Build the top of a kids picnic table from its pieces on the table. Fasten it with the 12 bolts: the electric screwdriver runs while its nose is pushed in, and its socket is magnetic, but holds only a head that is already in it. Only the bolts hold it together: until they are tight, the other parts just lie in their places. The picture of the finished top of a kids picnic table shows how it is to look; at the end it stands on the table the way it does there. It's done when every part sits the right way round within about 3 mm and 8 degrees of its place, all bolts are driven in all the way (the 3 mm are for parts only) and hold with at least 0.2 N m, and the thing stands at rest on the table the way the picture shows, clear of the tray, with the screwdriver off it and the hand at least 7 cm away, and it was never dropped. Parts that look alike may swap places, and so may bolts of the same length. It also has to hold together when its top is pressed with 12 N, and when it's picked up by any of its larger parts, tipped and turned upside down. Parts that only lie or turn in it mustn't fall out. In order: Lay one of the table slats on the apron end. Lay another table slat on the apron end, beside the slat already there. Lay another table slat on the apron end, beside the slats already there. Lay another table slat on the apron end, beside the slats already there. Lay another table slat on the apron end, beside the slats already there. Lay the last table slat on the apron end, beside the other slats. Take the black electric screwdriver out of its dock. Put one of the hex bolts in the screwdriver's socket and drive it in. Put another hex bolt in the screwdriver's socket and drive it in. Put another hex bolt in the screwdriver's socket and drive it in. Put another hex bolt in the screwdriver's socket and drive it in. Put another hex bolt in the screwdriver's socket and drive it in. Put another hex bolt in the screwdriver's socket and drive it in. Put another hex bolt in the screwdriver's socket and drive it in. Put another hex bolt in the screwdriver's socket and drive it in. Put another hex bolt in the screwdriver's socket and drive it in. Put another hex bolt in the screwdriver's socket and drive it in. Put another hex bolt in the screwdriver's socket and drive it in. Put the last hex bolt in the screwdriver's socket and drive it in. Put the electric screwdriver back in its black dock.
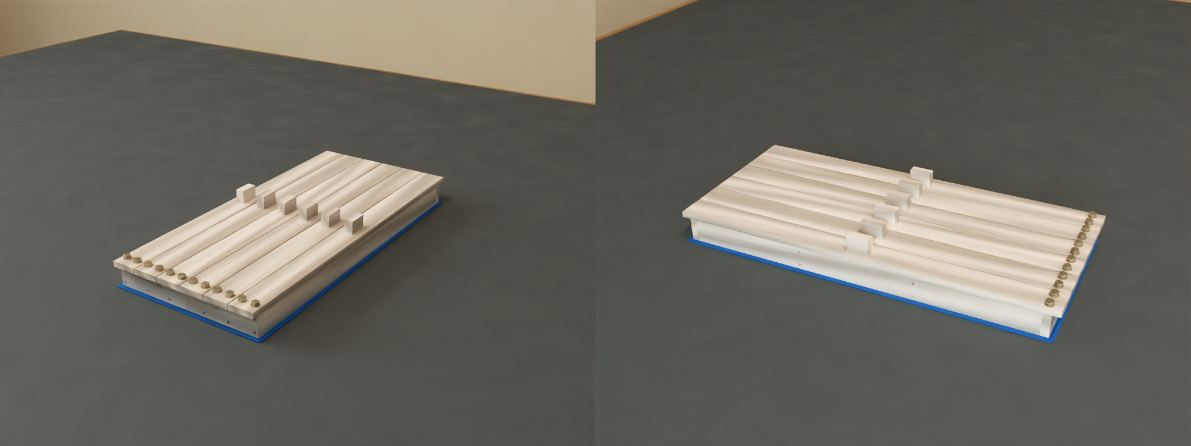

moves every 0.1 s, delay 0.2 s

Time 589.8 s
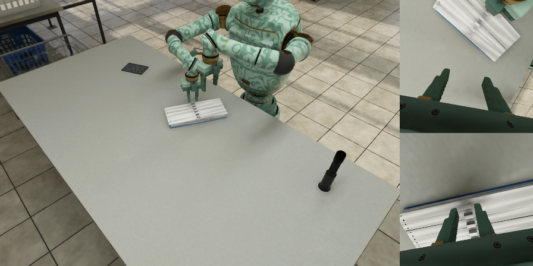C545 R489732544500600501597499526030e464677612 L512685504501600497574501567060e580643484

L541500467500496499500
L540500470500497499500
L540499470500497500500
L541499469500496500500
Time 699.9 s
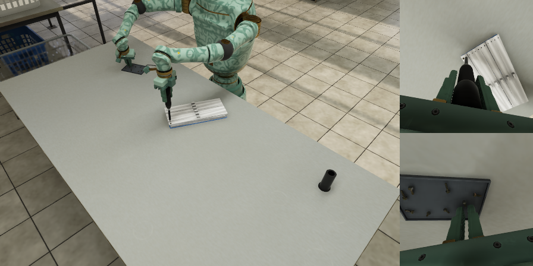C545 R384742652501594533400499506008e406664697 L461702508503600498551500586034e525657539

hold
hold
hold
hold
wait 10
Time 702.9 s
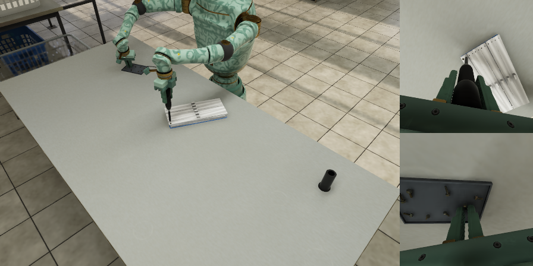C545 R384744652501594533400499506010e406665697 L461704509503600498551500586034e526658539

hold
hold
R500500501500500500495
hold
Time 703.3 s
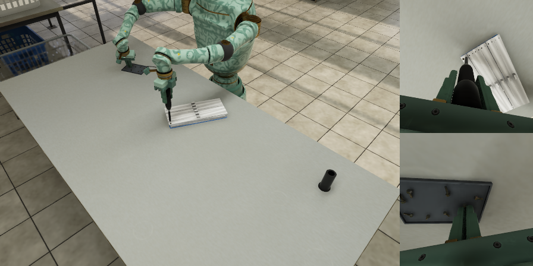C545 R384744652501594533400499506003e406665697 L461704508503600498551500586034e526658539

hold
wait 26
R501498501 L500499501
R501495501 L500500501
R501489499499499500500 L501500501
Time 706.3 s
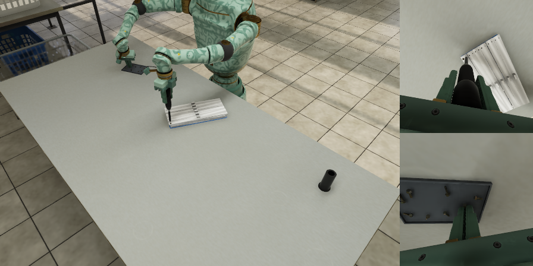C545 R384744652501594533400499506002e406665697 L461704508503600498551500586034e526658539

R503483497498498500500 L501500501
R507481490495496500500 L501501501
R512483480490493499500 L501501501
R519488468485490499500 L501501500
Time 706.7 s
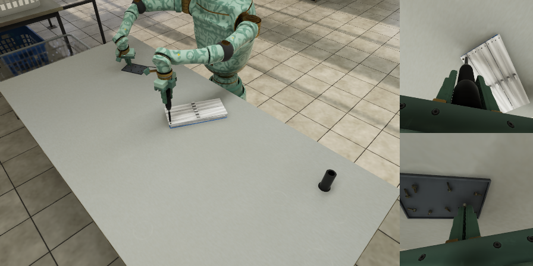C545 R385740651500595532400499504002e406663698 L461705509503600498551500586034e526659539

R525491459480487498500 L501502500
R530494454477484496500 L501503501
R531495452476483495500 L501505500
R532494449475483494500 L500505500
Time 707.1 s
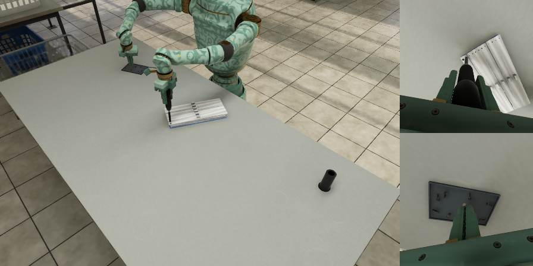C545 R392734639498599512401499490002e406663700 L461705509503600498551500586034e526659539

R533493448474483492500
R535492448475482490500 L500504500
R534491451476483489500
R534491452477483487500 L501504500
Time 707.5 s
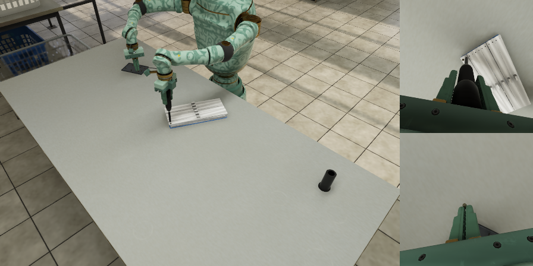C545 R405732617508597477406500465002e406668700 L461706509503600498551500586034e526659539

R535491453479483486500
R536491452480483485500 L501504500
R535490452480484484500
R534491456482485484500 L500504500
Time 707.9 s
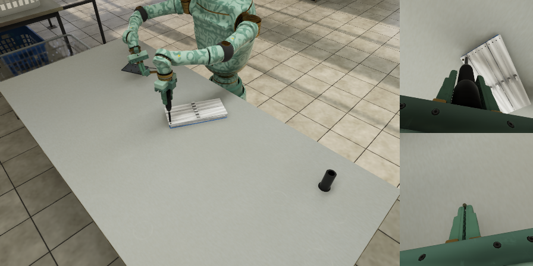C545 R420728596533582453418500442002e407677693 L461706509503600498551501586034e526659539

R531493462484486485500 L500504500
R524495471488489488500
R516497481492493492500 L501504500
R508497490496496495500
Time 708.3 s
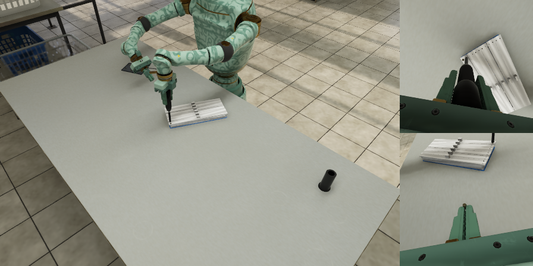C545 R435724576563556446435500424002e414688675 L461706509503600498551500586034e526660539

R503498496
hold
L500504500
hold
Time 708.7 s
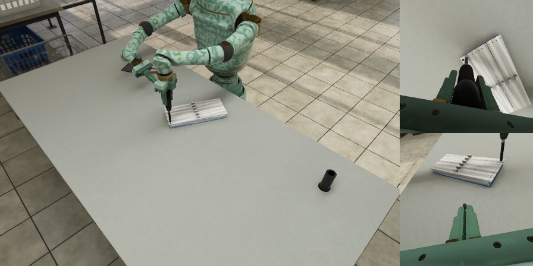C545 R438723572569549447439499421002e415690672 L461706509503600498551500586034e526660539

L501504500
hold
L501504500
hold
